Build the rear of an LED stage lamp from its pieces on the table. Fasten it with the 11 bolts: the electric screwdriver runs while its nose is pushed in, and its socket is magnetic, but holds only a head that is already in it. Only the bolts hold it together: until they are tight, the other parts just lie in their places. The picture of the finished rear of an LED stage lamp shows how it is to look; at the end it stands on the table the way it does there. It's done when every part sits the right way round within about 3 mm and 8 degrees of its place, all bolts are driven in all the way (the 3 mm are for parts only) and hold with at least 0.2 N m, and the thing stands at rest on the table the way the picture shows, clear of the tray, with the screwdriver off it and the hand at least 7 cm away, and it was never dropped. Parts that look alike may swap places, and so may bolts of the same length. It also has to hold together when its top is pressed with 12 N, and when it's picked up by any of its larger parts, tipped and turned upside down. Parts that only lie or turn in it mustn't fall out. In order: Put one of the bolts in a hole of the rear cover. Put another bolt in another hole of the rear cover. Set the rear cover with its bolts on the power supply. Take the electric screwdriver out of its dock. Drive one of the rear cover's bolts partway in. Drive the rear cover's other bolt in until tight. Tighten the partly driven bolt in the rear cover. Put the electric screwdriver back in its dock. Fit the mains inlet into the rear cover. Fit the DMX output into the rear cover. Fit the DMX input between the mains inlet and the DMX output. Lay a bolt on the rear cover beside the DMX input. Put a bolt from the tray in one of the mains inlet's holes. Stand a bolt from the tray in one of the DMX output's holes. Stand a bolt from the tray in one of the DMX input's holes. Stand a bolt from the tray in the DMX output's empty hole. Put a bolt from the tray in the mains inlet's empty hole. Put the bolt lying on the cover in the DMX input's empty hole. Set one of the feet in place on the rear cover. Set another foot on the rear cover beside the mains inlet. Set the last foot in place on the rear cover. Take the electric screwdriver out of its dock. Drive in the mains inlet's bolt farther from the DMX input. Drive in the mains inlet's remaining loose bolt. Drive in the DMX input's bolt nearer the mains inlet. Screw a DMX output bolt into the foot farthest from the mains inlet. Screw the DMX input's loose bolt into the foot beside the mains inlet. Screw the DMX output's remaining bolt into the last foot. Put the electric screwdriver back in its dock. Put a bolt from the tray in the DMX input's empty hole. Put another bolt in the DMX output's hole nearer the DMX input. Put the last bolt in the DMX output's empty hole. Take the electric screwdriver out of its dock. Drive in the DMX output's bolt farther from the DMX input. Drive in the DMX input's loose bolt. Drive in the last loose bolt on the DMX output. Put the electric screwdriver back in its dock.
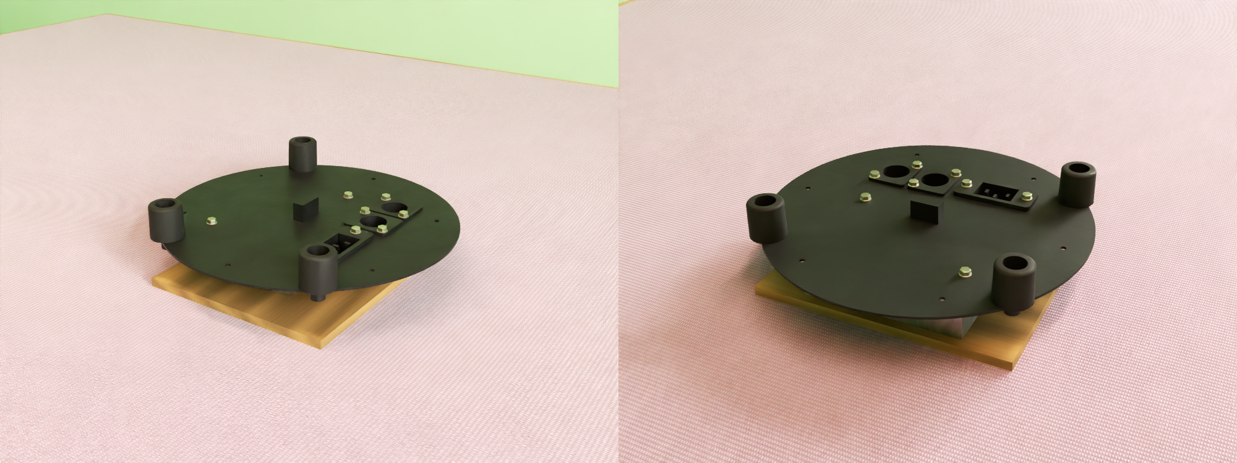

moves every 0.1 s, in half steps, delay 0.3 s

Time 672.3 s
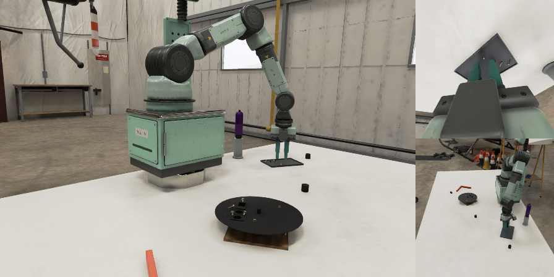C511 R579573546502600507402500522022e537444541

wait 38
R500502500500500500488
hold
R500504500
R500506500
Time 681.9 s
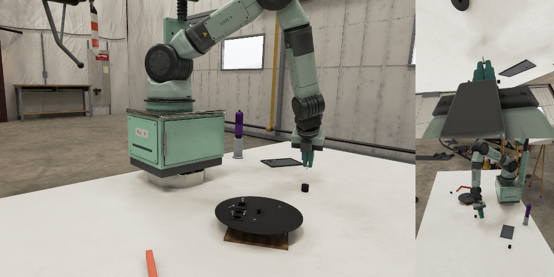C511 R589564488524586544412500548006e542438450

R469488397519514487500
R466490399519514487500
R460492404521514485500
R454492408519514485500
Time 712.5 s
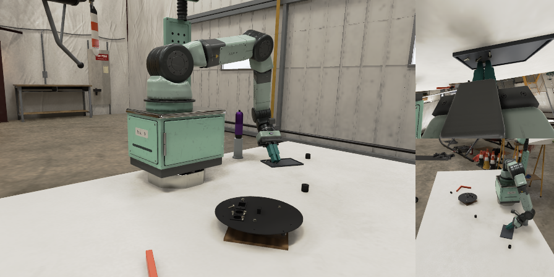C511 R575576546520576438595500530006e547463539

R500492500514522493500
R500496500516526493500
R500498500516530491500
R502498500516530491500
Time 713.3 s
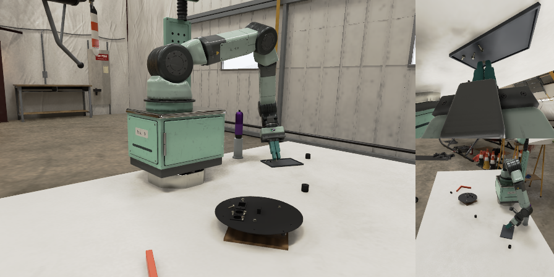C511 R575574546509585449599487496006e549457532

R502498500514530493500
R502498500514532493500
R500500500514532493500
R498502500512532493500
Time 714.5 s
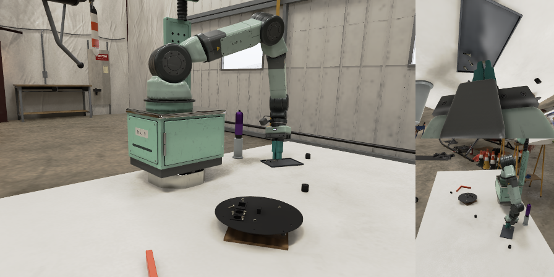C511 R575574546494596474567484427006e552451521

R500500500510536496500
R500500500508536496500
R500500500508536496500e503494484
R500500500510536496500
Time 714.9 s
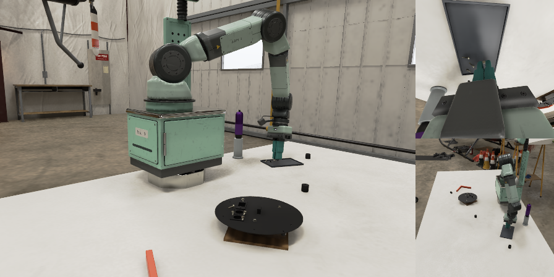C511 R575574546492598484542489410006e552448518

R500500500510534498500
R502500500508536498500
R500500500508538498500
R500500500508536498500
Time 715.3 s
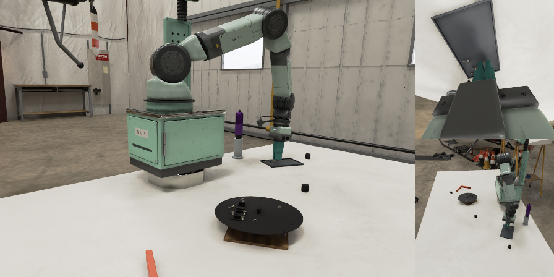C511 R575574546492599493516494402006e553447515

R500500500508536498500
R500500500508536498500
R500498500508538500500
R502498500508538500500
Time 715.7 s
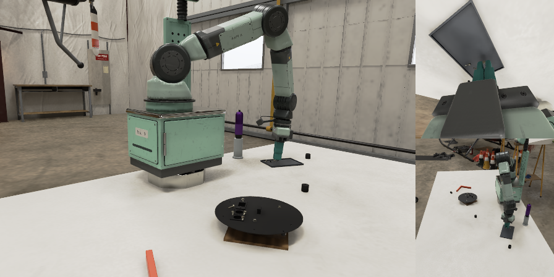C511 R575574546492600500492499400006e553445513

R500500500508536500500
R500500500508536500500
R500500502508536500500
R500500500508536500500
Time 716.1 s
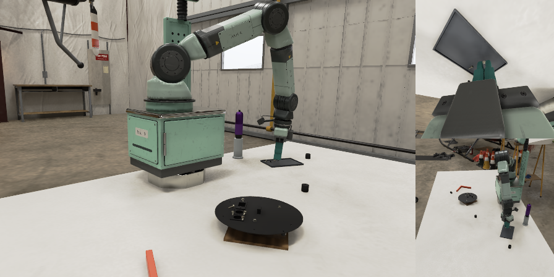C511 R575574546494599509461506408006e552444511

R500500500508536500500
R502500500508536500500
R500500500508534500500
R500500500508536500500
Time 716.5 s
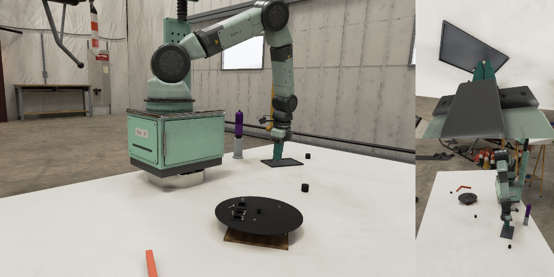C511 R575574546498599516438511422006e552442509

R500500500508536500500
R500500500508534500500
R500500500510534500500
R500500500510534500500
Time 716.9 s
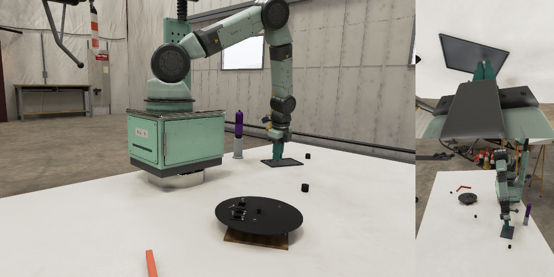C511 R576574546503598522420515442006e552442508

R500500500510534502500
R500500502510534502500
R500502500510534502500
R500500500510534500500
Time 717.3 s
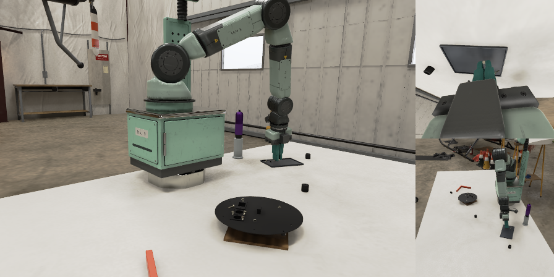C511 R575574546509596526409518463006e552441505

R500500500510534500500
R500500500510534500500
R500500500510534500500
R500500500512534499500e505506486
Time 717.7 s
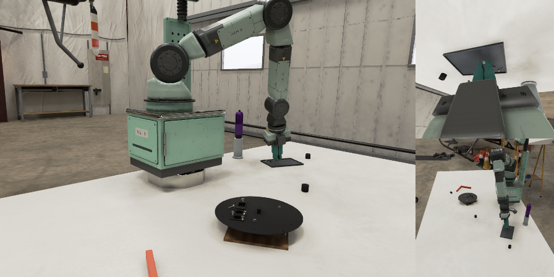C511 R576574546517594531402520492006e553442502

R500500500512532499500
R500500502512532499500
R500500500512532499500
R500500500512532499500
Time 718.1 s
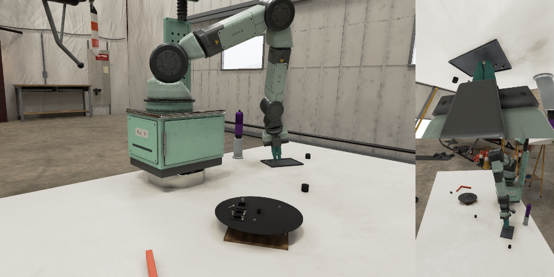C511 R575574546524591533403520515006e554443499

R500500500514534499500
R500500500514534499500
R500500500514532499500
R500500500514532499500
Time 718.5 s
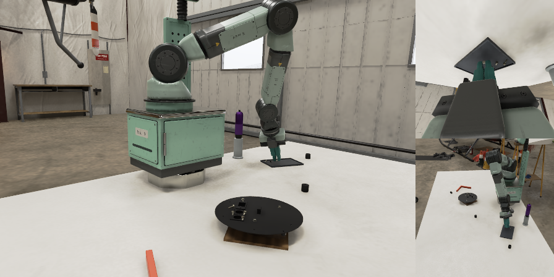C511 R575574546533588535410517540006e556447494

R500500500516534497500
R502500500516534497500
R500500500516534497500
R500500502516532497500
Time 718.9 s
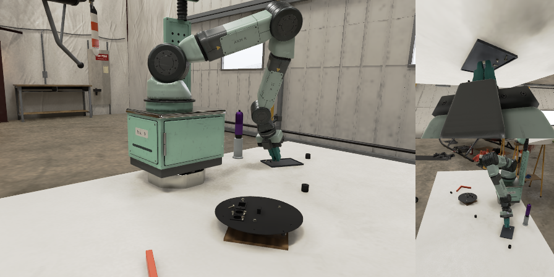C511 R575574546543583535425512565006e559452489

R500502500516530497500
R500506500514526497500
R500508500510520498500e508528500
R500508502506514498500
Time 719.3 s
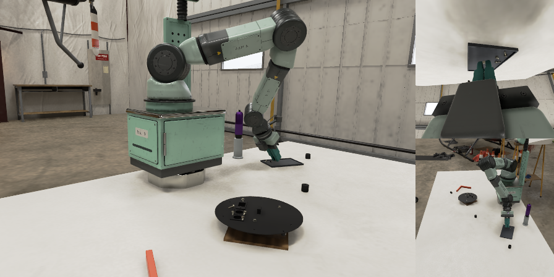C511 R576574546552579533441505581006e561460484

R500508502504508500500
R502506500502504500500
hold
R500500500
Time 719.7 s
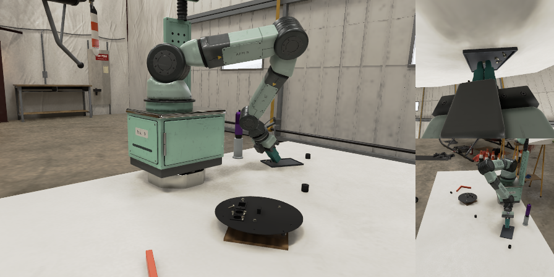C511 R576576546556576531451501587006e562465484

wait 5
R500502500
R500504500
R500504500
R500504500
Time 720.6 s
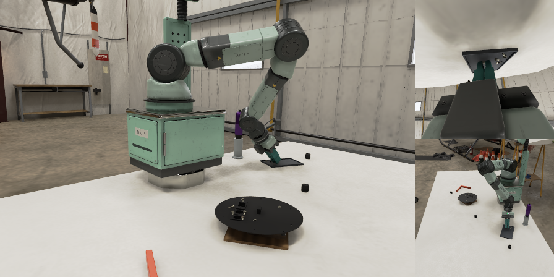C511 R576576546557576531451501587006e563465484

R500500500
hold
hold
hold
hold
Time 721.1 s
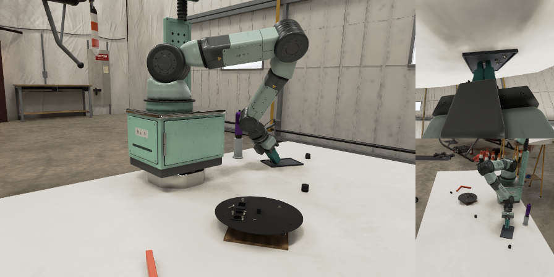C511 R576576546557576531451501587006e563466484

hold
hold
hold
R500500500500500500514
R500500500500500500505
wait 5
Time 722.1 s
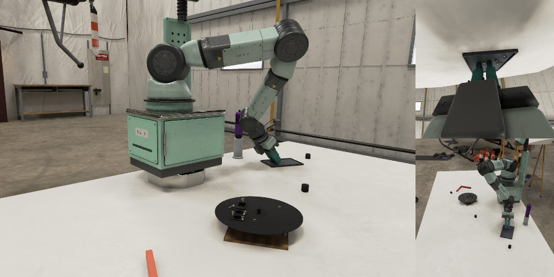C511 R576576546557576531451501587011e563466484

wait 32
R500496500
R500490500
R500484498502500496511
R500478498506500492500
R498476500509500486500
R498478500511500477500
R498484498515502473500
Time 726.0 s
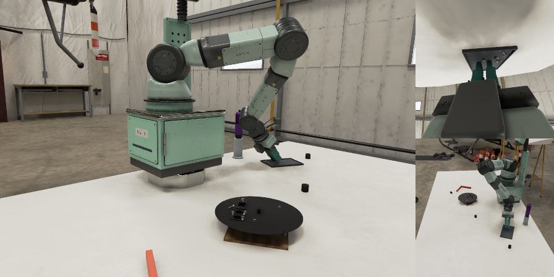C511 R576574546558575532451501587013e562464482

R498490498517502469500
R496494498517500471500
R496500500515500477500e504554498
R498506500509500484500
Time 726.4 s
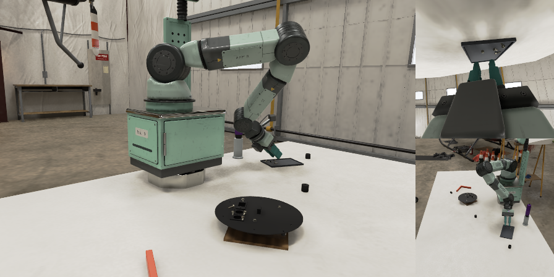C511 R575569546570561538452500588022e563474478

R500508500504500490500
R502506500502500496500
R500504500
hold
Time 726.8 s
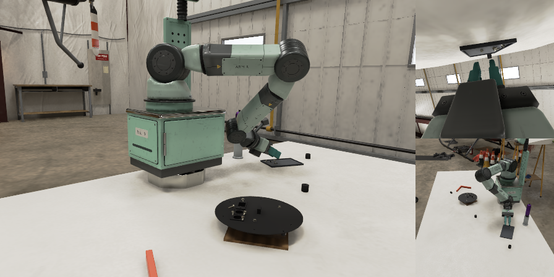C511 R575570546578546543452500588022e564482478

hold
hold
hold
hold
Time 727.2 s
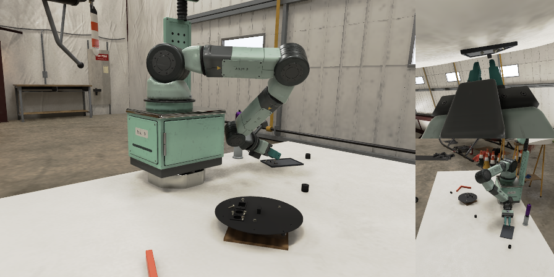C511 R575570546578545543452500587022e564483478

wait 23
R500500500500500500488
R500502500
R500506500500498500500
R500508500500496500500
R500510500500496500500
R500512500500496500500
R502512502500496500500
R502512502
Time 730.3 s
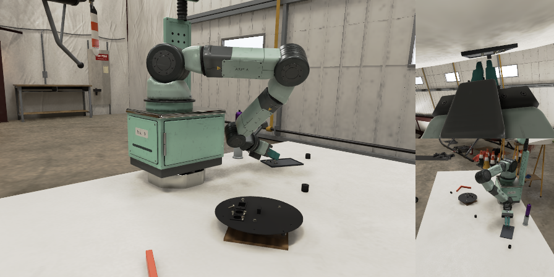C511 R575572546577545545450500586010e564484478

R500510500
R498508500
R500506500
R500506500
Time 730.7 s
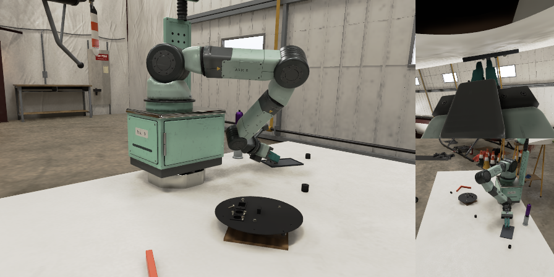C511 R575574546576545546448500586010e564486478

R500506500
hold
R500500500
hold
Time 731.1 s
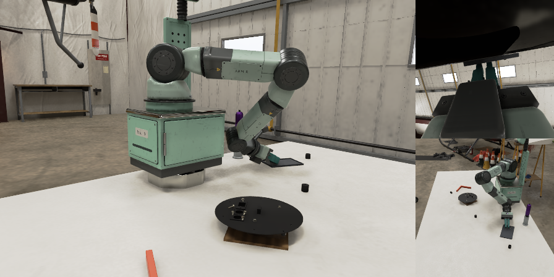C511 R575575546576545546448500586010e564487478

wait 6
R500500498500498500490
hold
R500500500500500500500
hold
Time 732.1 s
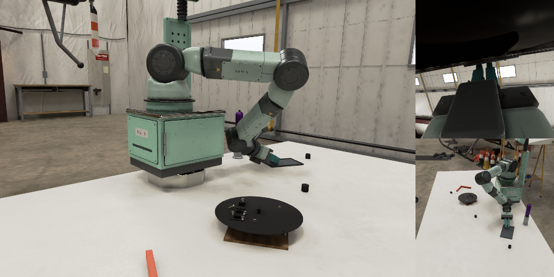C511 R575575546576545547448500585010e564487478

hold
hold
hold
hold
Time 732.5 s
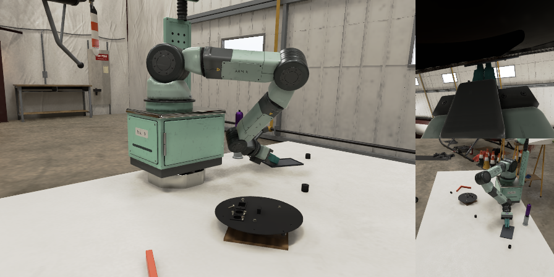C511 R575575546576545547448500585006e564487478

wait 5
R500496500
R502490494
R505482482498500504500
R511478468494500508500
R518474447493500512500
R521474429491500516500e480412449
R522478415489500519500
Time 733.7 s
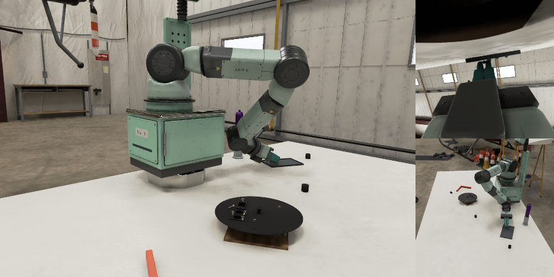C511 R576573544575547546448500585006e563481474

R522482407489500521500e464404446
R518484401487500521500
R512484399487500521500
R508486400487500523500
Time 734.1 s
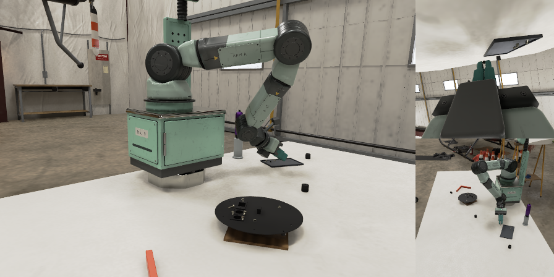C511 R580568528569559542448500585006e557461462

R502488402487500523500
R498488398487502523500e451434472
R492488398487502523500
R488488400487500521500
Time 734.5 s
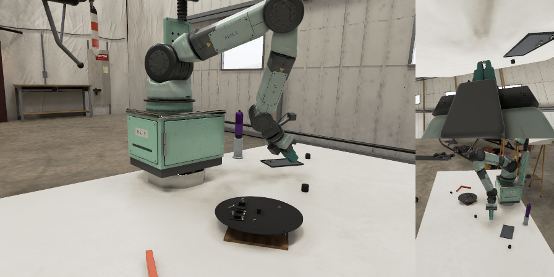C511 R582565506559573536448500585006e547445452

R482488399485500523500
R476490403487500523500
R472492405487500523500
R468494405487500523500
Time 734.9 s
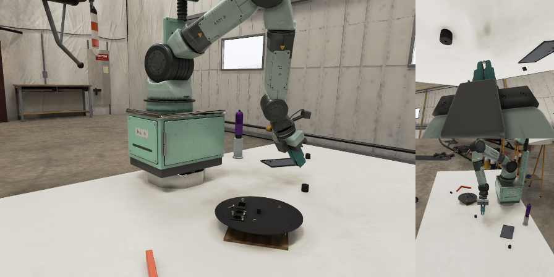C511 R580562481544586526449500586006e536434445

R462494410485500523500
R456494412485500523500
R452496414487500523500
R446498414487500523500
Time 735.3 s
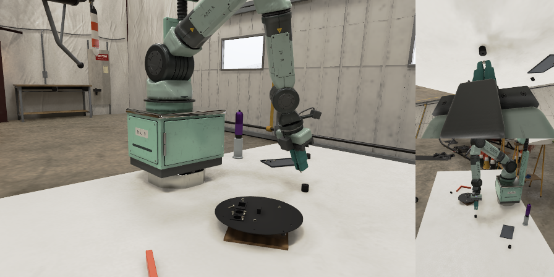C511 R572560461529594517449500586006e527428441

R440498419485500525500e486488501
R437498423485502525500
R433500425485502525500
R429502429485500523500
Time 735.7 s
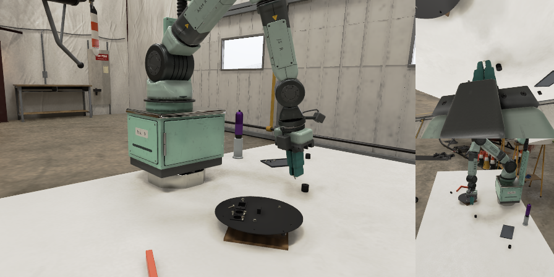C511 R562559445515599509448500586006e523425440

R425504433485500525500
R421506439485500525500
R420508445485500525500e516506509
R426510453487500523500
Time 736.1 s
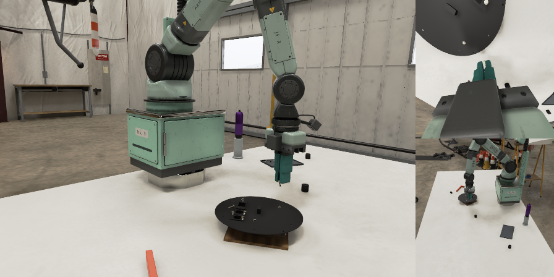C511 R547559429497600498449500586006e523424441

R440512465491500518500
R457516476493500512500
R471516485494500508500
R484514495
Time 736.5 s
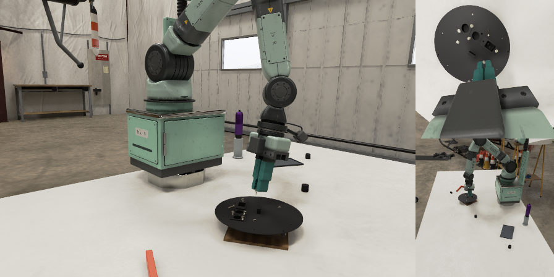C511 R531561417480597489449500586006e526426442

R494508498
R500504500
hold
hold
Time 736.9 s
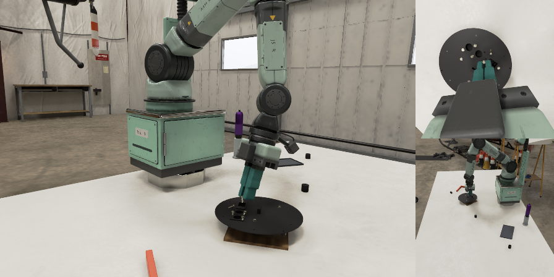C511 R526564415475596486449500586006e530429443

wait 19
R498502502
R496504504
R496506504
R498508502
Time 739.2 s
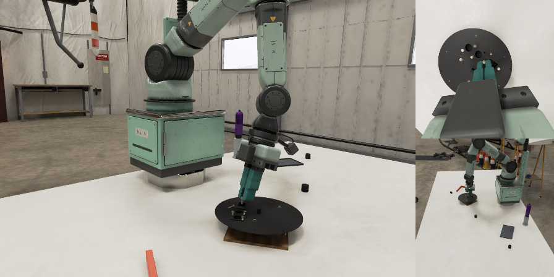C511 R526565415475596486449500586006e530430443

R500508500
R502508500
R500506500
R500506500
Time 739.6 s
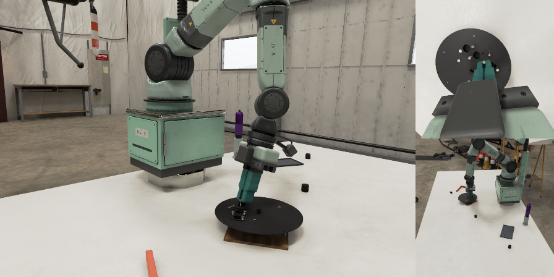C511 R525566415475596486449500586006e531431443

R500508500
R500508500
R500508502
R502506500
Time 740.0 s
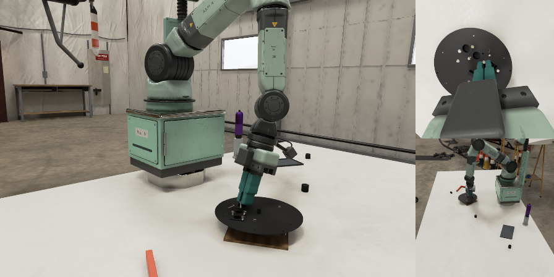C511 R525568415475596486449500586006e532432443

R500506500
R500508500
R500500500
hold
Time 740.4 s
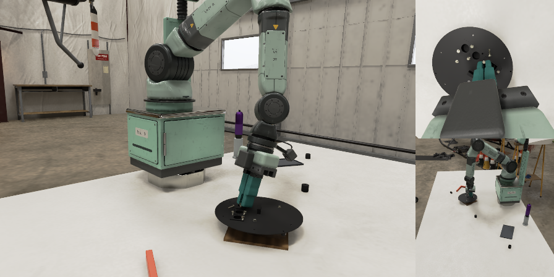C511 R525568415475596486449500586006e533433442

hold
hold
hold
hold
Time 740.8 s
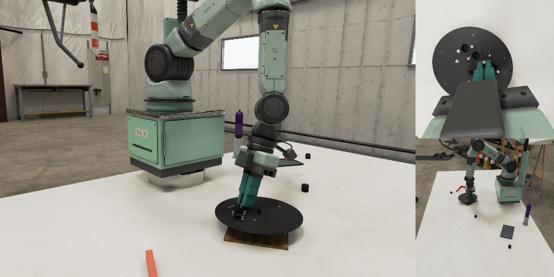C511 R525568415475596486449500586006e533433443

hold
R500500500500500500514
R500500500500500500504
hold
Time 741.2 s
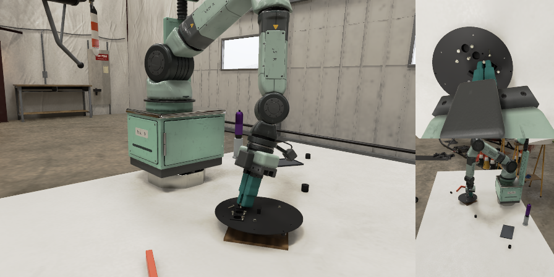C511 R525568415475596486449500586006e533433443

hold
hold
hold
hold
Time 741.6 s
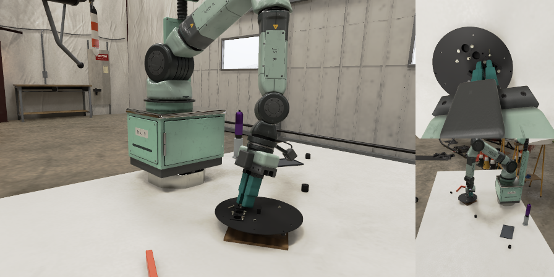C511 R525568415475596486449500586010e533433443

hold
hold
hold
hold
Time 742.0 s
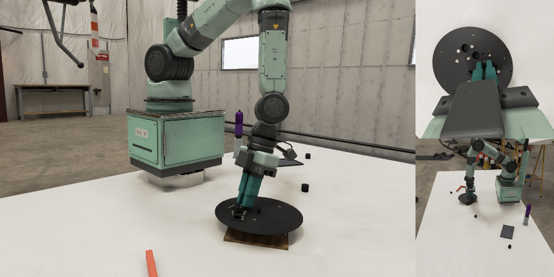C511 R525568415475596486449500586010e533433443

hold
hold
hold
hold
